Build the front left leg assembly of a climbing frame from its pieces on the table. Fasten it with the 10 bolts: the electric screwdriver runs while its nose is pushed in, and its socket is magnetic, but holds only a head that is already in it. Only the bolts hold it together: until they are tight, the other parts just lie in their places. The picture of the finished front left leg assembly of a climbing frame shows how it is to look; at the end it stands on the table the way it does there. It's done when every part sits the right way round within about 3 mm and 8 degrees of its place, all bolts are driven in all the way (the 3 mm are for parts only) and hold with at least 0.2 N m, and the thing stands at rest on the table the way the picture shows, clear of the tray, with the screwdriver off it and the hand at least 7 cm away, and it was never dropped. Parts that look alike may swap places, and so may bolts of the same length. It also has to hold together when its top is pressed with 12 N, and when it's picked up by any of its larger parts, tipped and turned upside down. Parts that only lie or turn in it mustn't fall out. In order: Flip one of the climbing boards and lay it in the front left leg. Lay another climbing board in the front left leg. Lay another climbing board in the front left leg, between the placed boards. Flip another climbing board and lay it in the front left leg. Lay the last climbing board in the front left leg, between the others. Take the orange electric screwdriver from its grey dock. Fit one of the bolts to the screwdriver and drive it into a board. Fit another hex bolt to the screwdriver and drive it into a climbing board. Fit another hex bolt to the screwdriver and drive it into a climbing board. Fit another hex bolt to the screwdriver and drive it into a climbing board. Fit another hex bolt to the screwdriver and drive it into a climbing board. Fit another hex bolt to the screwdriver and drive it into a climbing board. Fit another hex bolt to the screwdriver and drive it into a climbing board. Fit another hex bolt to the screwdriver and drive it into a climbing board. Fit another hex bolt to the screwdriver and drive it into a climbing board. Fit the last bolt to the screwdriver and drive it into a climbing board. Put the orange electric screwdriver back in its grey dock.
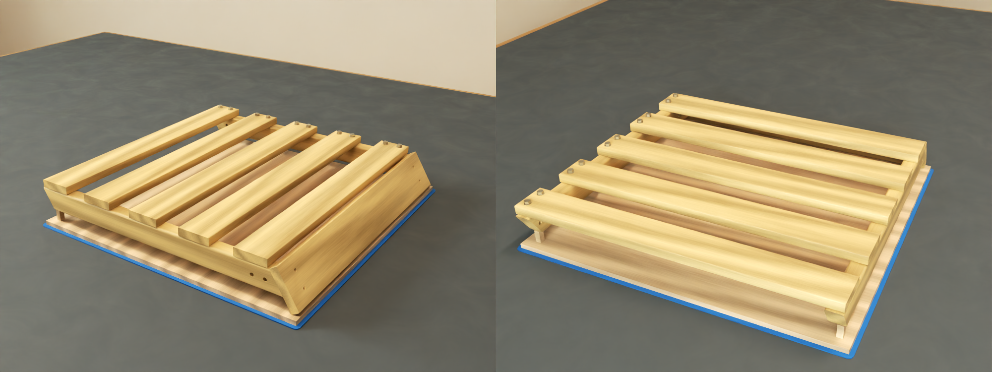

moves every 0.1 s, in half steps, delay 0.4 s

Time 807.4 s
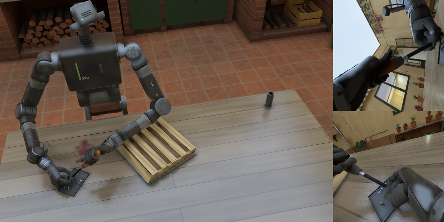C543 R367848499581557511515498401000t518541606i519553608m507545563r490543556l478542551e294811589 L398817492495520402577563509000t565404578i521469575m506472563r489473558l472459571e481809588

L507506505527474504500
L507506505525476503500
L508506507524476504500
L506506508525474506500
L505504509525474506500
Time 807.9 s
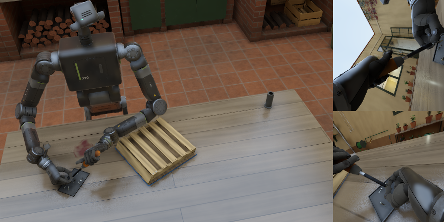C543 R366847499582557511515498401000t518541606i519553608m507545563r490543556l478542551e294811589 L401819492511537408571562533000t565404578i521469575m506472563r489473558l472459571e474815595

L505504509527476504500
L505504509527476504500
L505504509524476504500
L505504509524474504500
L504504512525474506500
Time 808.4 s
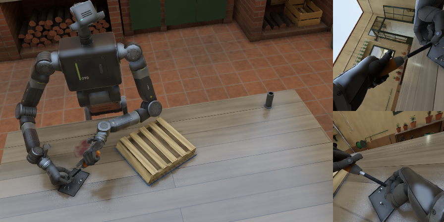C543 R366847499582557511515498401000t518541606i519553608m507545563r490543556l478542551e294811589 L403822494527556422559554560000t565404578i521469575m506472563r489473558l472459571e467818595

L503502510524478504500
L501500507515486503500
hold
L501498502
hold
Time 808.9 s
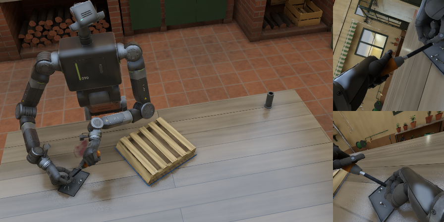C543 R366847499581557511515498401000t518541606i519553608m507545563r490543556l478542551e294811589 L405825497540572443542541581000t565404578i521469575m506472563r489473558l472459571e456819594

Le443520551
hold
hold
R503498500 Lr500498496
hold
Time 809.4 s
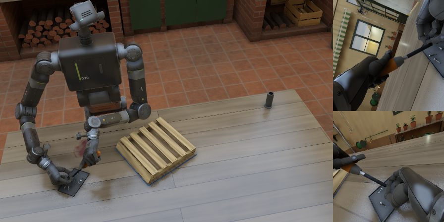C543 R366847499581557511515498401000t518541606i519553608m507545563r490543556l478542551e294811589 L406825498542576451537536586000t565404578i521469575m506472563r489473558l472459571e452819593

hold
hold
hold
hold
hold
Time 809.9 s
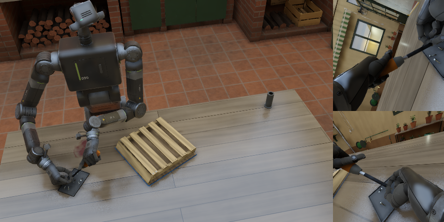C543 R367848499582557511515498401000t518541606i519553608m507545563r490543556l478542551e294811589 L405825498542576451537536586000t565404578i521469575m506472563r489473558l472459571e445821599

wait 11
L499498498493506498500
L498494494485516497500
L498494494479522496500
L499492493476524496500
L497494493475524497500
L495492491475524497500
L495492494476524496500
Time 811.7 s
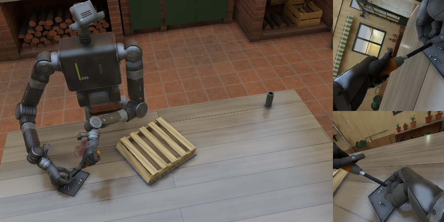C543 R366848499581557511515498401000t518541606i519553608m507545563r490543556l478542551e294811589 L405825497540573445541539582000t565404578i521469575m506472563r489473558l472459571e448822600

L495492494476524496500
L495492494476524496500
L496492495476524496500
L496490495476524496500
L495488494475524497500
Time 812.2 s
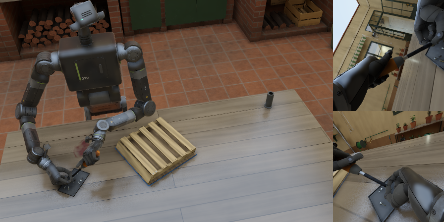C543 R366848499582557511515498401000t518541606i519553608m507545563r490543556l478542551e294811589 L403822494528557423559553561000t565404578i521469575m506472563r489473558l472459571e459821602

L493490495475524497500
L495494497476524496500
L496494498478524495500
L497492500476522496500
R503496500 L499492498483516498500
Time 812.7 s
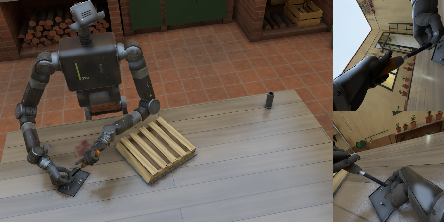C543 R367847499582557511515498401000t518541606i519553608m507545563r490543556l478542551e294811589 L400819492511538408571561534000t565404578i521469575m506472563r489473558l472459571e464821605

hold
L498496501498502501500
hold
hold
L502496499
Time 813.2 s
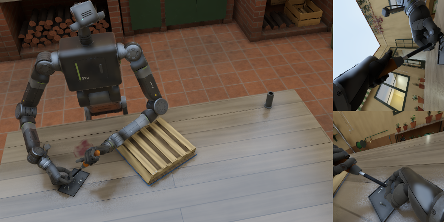C543 R367848499581557511515498401000t518541606i519553608m507545563r490543556l478542551e294811589 L398817492494519402578562508000t565404578i521469575m506472563r489473558l472459570e477814595

hold
hold
hold
hold
hold
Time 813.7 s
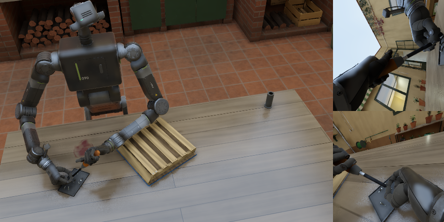C543 R366847499582557511515498401000t518541606i519553608m507545563r490543556l478542551e294811589 L398816492493519402578562506000t565404578i521469575m506472563r489473558l472459571e477813594

hold
hold
hold
Rt502507495
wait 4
L498500501
L493504498
L490506498
L489506499
R506494501 L492506499i500501495
L492504499
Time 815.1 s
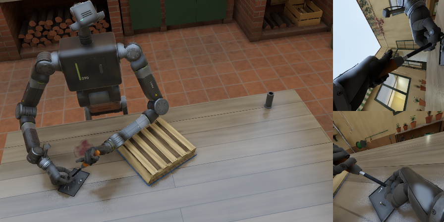C543 R366847499581557511515498401000t518541606i519553608m507545563r490543556l478542551e294811589 L397816492493519402578563506000t565404578i521469575m506472563r489473558l472459571e477813594

R508494501500500500500 L493504498
Rt503506496 L494506499
L494506499
hold
L498504501
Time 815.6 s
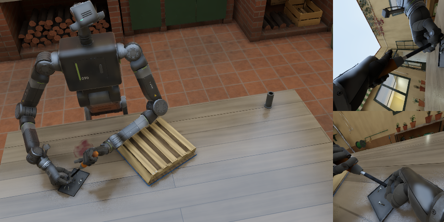C543 R366848499581557511515498401000t517541606i519554608m507545563r490543556l478542551e294811589 L395817491492519402578563506000t565404578i521469574m506472563r489473557l472459570e476813592

L498504501
L498506501
L497506500
L497504500
L498502501
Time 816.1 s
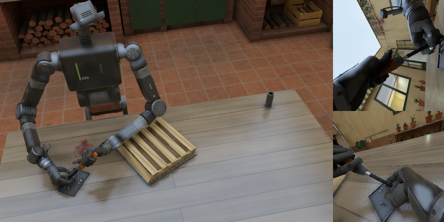C543 R367848499581557511515498401000t518541606i519553608m507545563r490543556l478542551e294811589 L394818491493518402577563507000t565404578i521469574m506472563r489473557l472459570e474814592

L501500502
hold
hold
L501500502
L497504500
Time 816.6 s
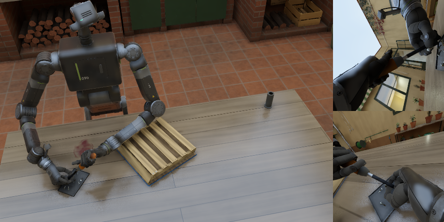C543 R367848499581557511515498401000t518541606i519553608m507545563r490543556l478542551e294811589 L393819490493518402577564507000t565404578i521469574m506472563r489473557l472460570e472814591

L493508501
L492510499
L492512499
L493510501
Rt501506496i501495496 L496506501
L494506499
L494508499
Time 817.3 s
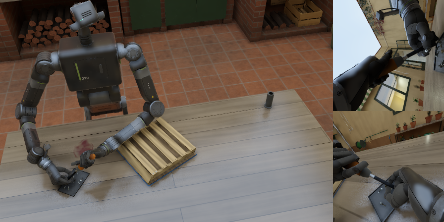C543 R367848499581557511515498401000t519541606i519553609m507545562r490543556l478542551e294811589 L391821490493518402577563507000t565404578i521469574m506472563r489473557l472460570e471814590

L494508499
L496506501
hold
hold
Rt501506497
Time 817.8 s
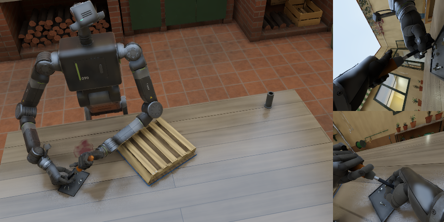C543 R367848499581557511515498401000t518541606i519553609m507545562r490543556l478542551e294811589 L389823490493518402577564507000t565404578i521469574m506472563r489473557l472459570e469814589

hold
hold
hold
hold
hold
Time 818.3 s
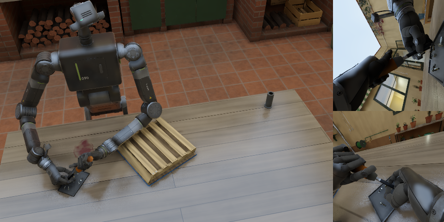C543 R367848499581557511515498401000t518540606i519553609m507545562r490543556l478542551e294811589 L388824490493519402577563507000t565404578i521469574m506472563r489473557l472460570e468814589

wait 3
L504498502
L508496504
L512494506
L517492505
L519490505
L528484506503500497500
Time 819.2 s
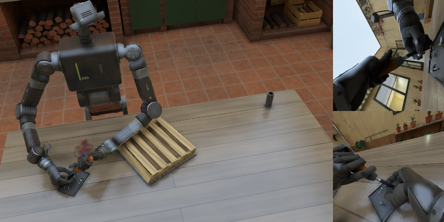C543 R367848499581557511515498401000t518540606i519553608m507545562r490543556l478542551e294811589 L388824490493519402577563507000t565404578i521469574m506472563r489473557l472459570e468814589

L542478507509496498500
L555472507513494500500
L562472507517492499500
L568472505519490498500
L562472507516490497500
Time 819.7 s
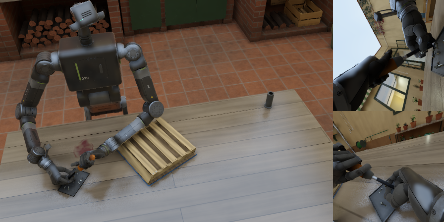C543 R367848499581557511515498401000t519540607i519553608m507545562r490543556l478542551e294811589 L392822491494519402577564507000t565403578i521469575m506472563r489473557l472460570e471814591

L552470507510490500500e491514543
L542476507508492501500
R503500500498498501500 L539482504510490500500
L538484506511490501500
R503498500 L540482509511490501500
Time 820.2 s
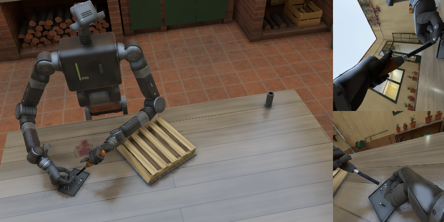C543 R367847499581557511515498401000t519541606i519553608m507545563r490543556l478542551e294811589 L407816492502532405575562523000t565404578i521469574m506472563r489473557l472460570e471820606

R500498503490492503500 L557472513514486502500
R498496504476484509500t500506496 L579460519521480501500
R498496501463474514500 L586458524522476502500
R500496500455464518500 L578462524521476501500
R498496501452458520500 L552474517516484500500
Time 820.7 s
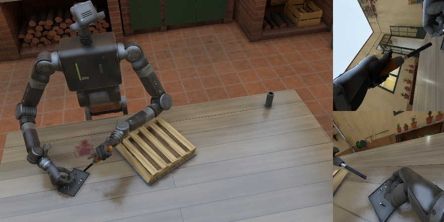C543 R367847499581557511516498401000t519541606i519553608m507545563r490543556l478542551e294811588 L417812493509540409572561534000t565404578i521469574m506472562r489473557l472460570e483815604

R498496501452454523500 L529480507508490501500
R498496501452450523500 L512490503503494500500
R498496501456448522500
R498494501460446524500
R500494503462444526500
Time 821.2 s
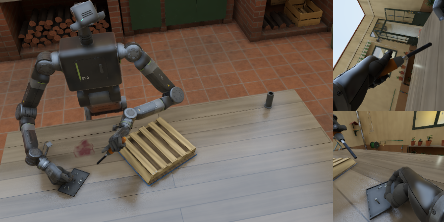C543 R367846499570571510541471414000t519541606i519553608m507545563r490543556l478542551e295811586 L436804499524554419564554555000t565404578i521469574m506472562r489473557l472460570e499804603

R498494504465442523500
R498496504469442522500
R500496503472440520500
R503498503474436516500
R503500503476434512500
